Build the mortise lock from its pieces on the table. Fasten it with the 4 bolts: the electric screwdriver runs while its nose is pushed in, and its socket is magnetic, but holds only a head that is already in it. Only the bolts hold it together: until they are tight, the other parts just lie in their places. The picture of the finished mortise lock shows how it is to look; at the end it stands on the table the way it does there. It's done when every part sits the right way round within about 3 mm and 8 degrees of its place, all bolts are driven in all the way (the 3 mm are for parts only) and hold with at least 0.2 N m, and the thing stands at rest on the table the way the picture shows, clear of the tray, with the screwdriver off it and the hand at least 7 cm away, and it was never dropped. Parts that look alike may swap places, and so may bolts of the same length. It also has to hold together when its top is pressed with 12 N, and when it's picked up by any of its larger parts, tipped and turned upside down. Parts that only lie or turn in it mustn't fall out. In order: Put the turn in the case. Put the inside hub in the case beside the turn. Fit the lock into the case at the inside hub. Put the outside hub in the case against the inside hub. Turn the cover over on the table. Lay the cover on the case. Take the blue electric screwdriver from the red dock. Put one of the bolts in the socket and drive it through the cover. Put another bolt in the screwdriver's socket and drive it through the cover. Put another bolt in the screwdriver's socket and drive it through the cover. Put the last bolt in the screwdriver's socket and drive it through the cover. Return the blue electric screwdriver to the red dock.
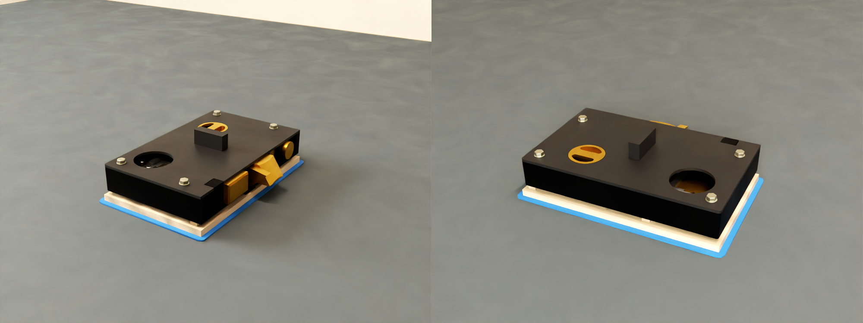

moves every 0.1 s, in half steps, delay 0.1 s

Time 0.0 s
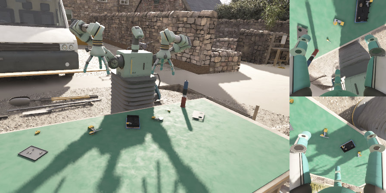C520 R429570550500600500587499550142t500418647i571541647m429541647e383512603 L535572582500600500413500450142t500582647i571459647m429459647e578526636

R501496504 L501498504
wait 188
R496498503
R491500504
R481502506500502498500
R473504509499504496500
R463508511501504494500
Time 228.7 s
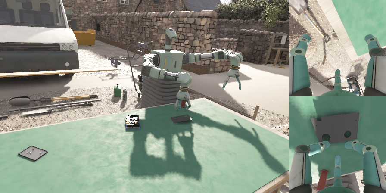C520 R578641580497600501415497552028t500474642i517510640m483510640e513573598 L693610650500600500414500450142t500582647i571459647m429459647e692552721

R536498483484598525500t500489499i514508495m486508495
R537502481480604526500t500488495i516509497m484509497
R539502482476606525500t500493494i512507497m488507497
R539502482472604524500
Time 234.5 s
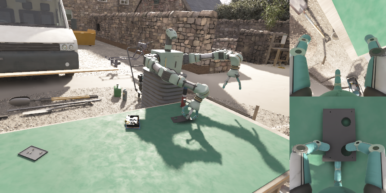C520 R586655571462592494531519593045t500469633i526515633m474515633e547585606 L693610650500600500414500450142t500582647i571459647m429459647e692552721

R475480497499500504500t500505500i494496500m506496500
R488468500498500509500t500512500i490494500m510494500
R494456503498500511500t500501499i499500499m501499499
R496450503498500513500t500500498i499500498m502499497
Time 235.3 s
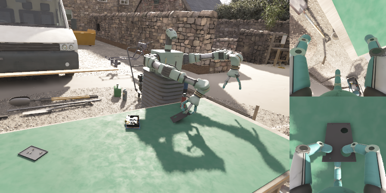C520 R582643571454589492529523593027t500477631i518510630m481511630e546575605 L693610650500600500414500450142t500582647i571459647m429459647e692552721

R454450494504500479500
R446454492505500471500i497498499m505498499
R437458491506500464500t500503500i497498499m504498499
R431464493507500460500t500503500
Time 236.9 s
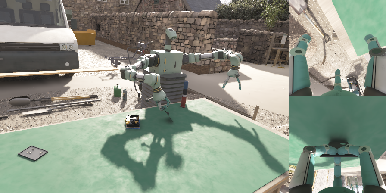C520 R540639563543590508529478593004t500489631i509503630m491505630e467587611 L693610650500600500414500450142t500582647i571459647m429459647e692552721

R458544496504502479500
R469544498501502486500t500502499i497500499m503498499
R478546500t500499500i500502500m500500501
R484544499t500491501i508507502m492505502
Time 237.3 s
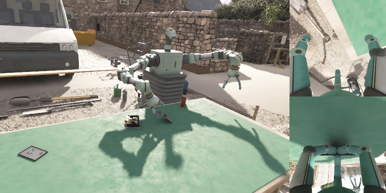C520 R534647562553585509527473592006t500488632i510503631m490505630e463591615 L693610650500600500414500450142t500582647i571459647m429459647e692552721

R486542501499500504500t500497500i503505501m497502502
R488538502500500508500t500490500i510509501m490507502
R490532502498500509500t500491501i511508500m492505501
R490528502498500509500t500491500i511508500
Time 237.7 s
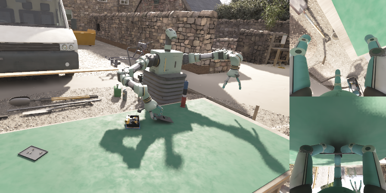C520 R531654562550586509528474593029t500477633i520511633m481511633e463593615 L693610650500600500414500450142t500582647i571459647m429459647e692552721

R486522501498500509500t500496500i507506500
R482514499
R475506497t500498500i503502500m498501500
R471498497498500502500i501500500
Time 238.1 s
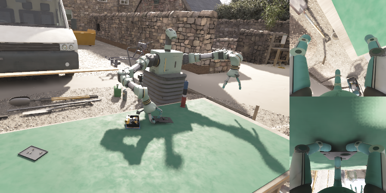C520 R528658561547588508529476593040t500473633i526517633m478513633e463594615 L693610650500600500414500450142t500582647i571459647m429459647e692552721

R469492498499500504500t500496500i501499500m497502500
R473478499497500517500i501499500m497502500
R481460497495500529500t500498500i500499500
R492450500494500534500i499499500
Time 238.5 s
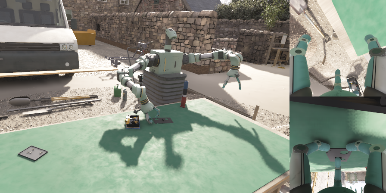C520 R523655560540592507530480593045t500469633i527516632m475515633e462591615 L693610650500600500414500450142t500582647i571459647m429459647e692552721

R496454501496500531500t500501500
R499470504498500521500
hold
hold
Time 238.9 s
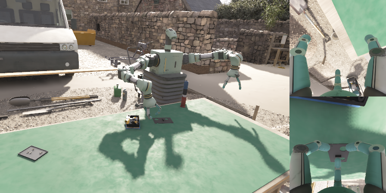C520 R522650560526596505533487594044t500470633i526515632m474515633e464587613 L693610650500600500414500450142t500582647i571459647m429459647e692552721

hold
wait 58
R500496502
R498492500
R496486501
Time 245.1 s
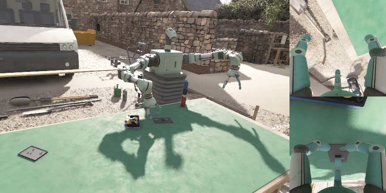C520 R522650560526596505533486594044t500470633i526515632m474515633e464587613 L693610650500600500414500450142t500582647i571459647m429459647e692552721

R494476501498496500500
R494468501496490501500t500504500i497498500m503498500
R500466502492474501500t500503499i498499499m503498498
R507472505489456504500t500505498i495497498m506497497
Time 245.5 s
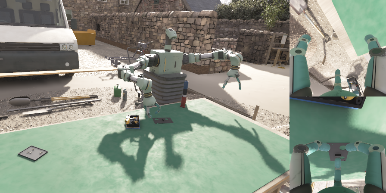C520 R521646560525597504530488595041t500472633i525515632m475514633e463585613 L693610650500600500414500450142t500582647i571459647m429459647e692552721

R520482507483434505500t500506498i493496497m508496496
R528494509479416508500t500503499i496498499m504498499
R536500509479404508500t500503499i496497498m504497498
R538504509479398510500t500503499i496498499m503498499
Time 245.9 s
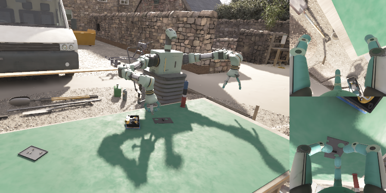C520 R524644561520598504490498599028t500477631i520511630m482511630e466583611 L693610650500600500414500450142t500582647i571459647m429459647e692552721

R540504509481396510500t500504499i496498499m504498499
R538504509481396510500t500502501i499499501m501499501
R539506511483394509500t500503500i498498500m503498500
R538506509486394511500t500503500i497498500m503498500
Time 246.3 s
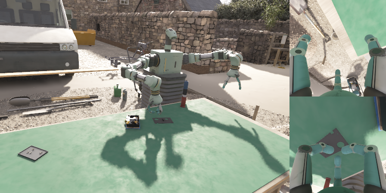C520 R531645562513599503434506575021t500481631i516509630m485509629e472582608 L693610650500600500414500450142t500582647i571459647m429459647e692552721

R538506509488394512500t500498502i502501503m497502503
R540504507490398512500i503502503
R534504508494406509500
R530504507496418509500m498501501
